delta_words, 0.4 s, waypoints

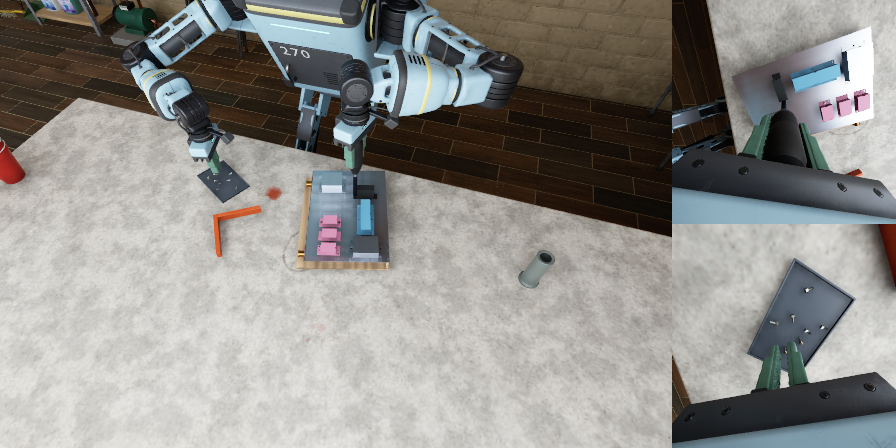R -388 818 821, 2 100 0, -11 0 -99, 11. L 26 672 697, 0 100 -1, -55 -1 -84, 37. Base. Camera 857, -3 81 59, 100 3 0

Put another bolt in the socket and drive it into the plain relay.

R right 0 L left 1 tipaway 0 close 10 B500500500
